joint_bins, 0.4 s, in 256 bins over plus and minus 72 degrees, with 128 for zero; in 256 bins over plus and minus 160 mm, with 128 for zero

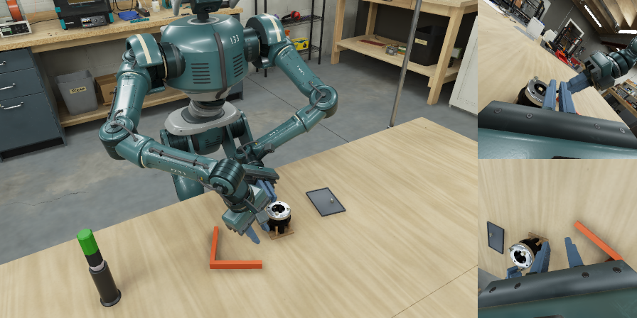R joints 73 28 -79 68 89 -72 16, 579 -117 81, 5 34 -94, 35 -89 -30, 30. L joints 66 9 -117 97 -30 -91 -41, 501 -40 107, 99 -17 0, -15 -90 41, 7. Torso joints 362. Base. Camera 1119 -418 721, -75 35 -56, 46 89 -5

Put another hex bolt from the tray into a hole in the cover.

128 128 128 128 128 128 128 69 127 128 127 127 126 129 129 0 128 128 128 128
